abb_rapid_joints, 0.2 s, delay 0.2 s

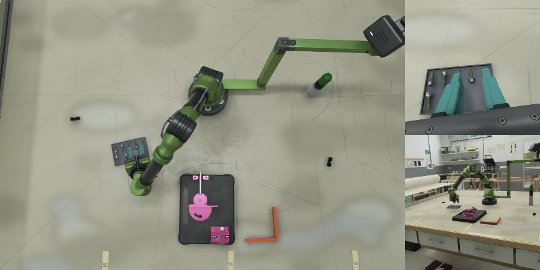R joints 21 45 -15 95 -53 90 -65, 237 -291 61, -71 -22 -67, -30 95 1, 32. Camera 417 -34 1364, -18 1 -98, 0 100 1
MoveAbsJ [20.6,44.9,-15.4,94.7,-52.7,90.4,-64.6], vmax, fine, tool0;
g_MoveTo 31.6;

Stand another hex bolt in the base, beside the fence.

MoveAbsJ [20.6,46.3,-16.1,95.0,-53.7,89.6,-63.7], vmax, fine, tool0;
